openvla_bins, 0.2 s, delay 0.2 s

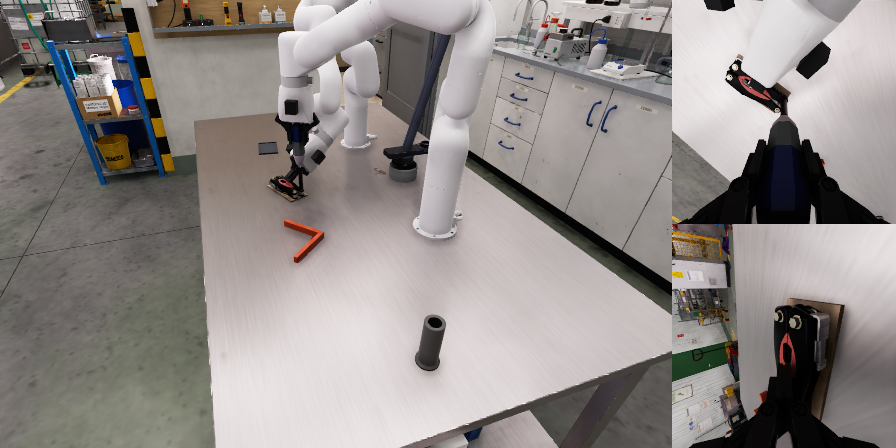R -149 -163 1298, -61 78 -12, 44 46 77, 0. L -114 -265 1163, 0 83 55, 98 11 -17, 34. Camera 645, 0 -83 -56

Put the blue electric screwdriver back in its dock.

128 128 128 128 128 128 0 128 125 125 128 128 128 0
